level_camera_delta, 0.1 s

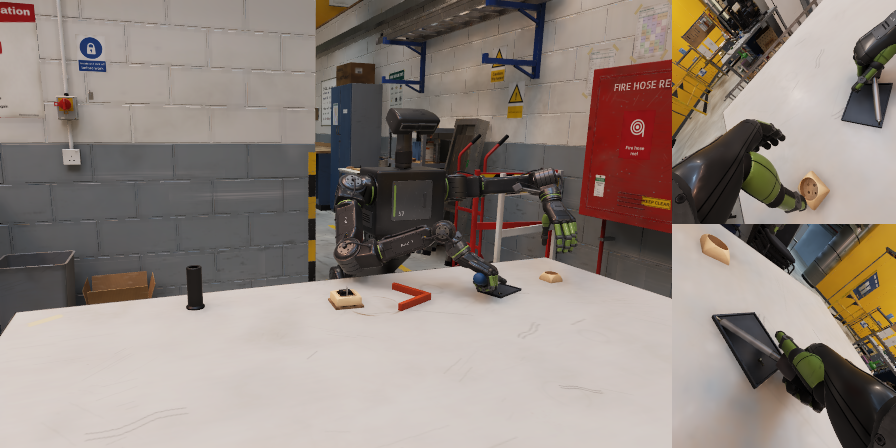R 430 471 1335, 7 99 -12, 91 -12 -39, 0, tips 65 96 79, 21 37 82, 6 30 71, -11 28 67, -27 40 74. L 674 348 1483, 1 100 0, -9 0 100, 85, tips 15 3 125, 21 -97 125, 4 -97 125, -12 -98 122, -28 -97 106. Base. Camera 468, 0 19 98, 100 -1 0

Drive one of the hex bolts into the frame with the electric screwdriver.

R502502504499499501500t499500501i500499494m500501494r499502496l500500497 L500500500500500500501t500500500i500500500m500500500r500500500l500498500 B500500500
